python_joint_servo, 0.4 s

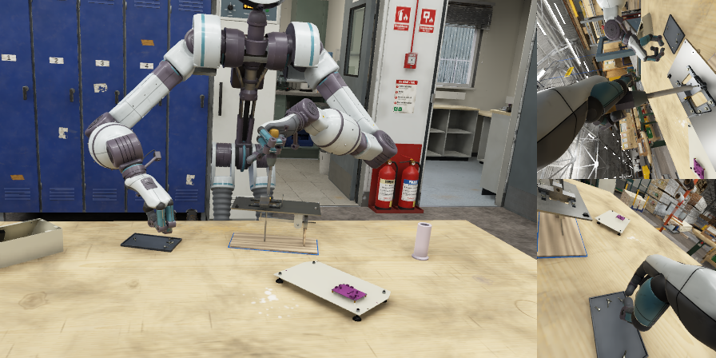R joints 32 45 -18 96 63 -62 -16, 668 -336 47, -6 11 -99, 85 52 0, 0, tips 24 46 133, 27 71 135, 9 55 93. L joints 47 35 -49 125 10 -44 -33, 676 -17 278, 92 1 -39, -6 99 -13, 0, tips 83 -119 98, 31 -42 90, 7 -42 74. Torso joints 518. Base. Camera 1966 -312 532, -95 20 -24, 19 98 6
right.servo_j([0.561, 0.780, -0.308, 1.671, 1.105, -1.079, -0.272])
right.gripper.move(0.000)
right.move_thumb(0.024, 0.046, 0.133)
right.move_index(0.027, 0.071, 0.135)
right.move_middle(0.009, 0.055, 0.093)
left.servo_j([0.827, 0.611, -0.855, 2.186, 0.179, -0.772, -0.570])
left.gripper.move(0.000)
left.move_thumb(0.083, -0.119, 0.098)
left.move_index(0.031, -0.042, 0.090)
left.move_middle(0.007, -0.042, 0.074)
torso.move(0.518)
base.move(0.000, 0.000, 0.000)

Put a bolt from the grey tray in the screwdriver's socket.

right.servo_j([0.560, 0.780, -0.308, 1.672, 1.105, -1.078, -0.271])
right.move_index(0.027, 0.070, 0.135)
right.move_middle(0.009, 0.055, 0.092)
left.servo_j([0.832, 0.602, -0.859, 2.183, 0.173, -0.779, -0.574])
left.move_thumb(0.083, -0.118, 0.098)
left.move_index(0.032, -0.043, 0.082)
left.move_middle(0.008, -0.046, 0.069)
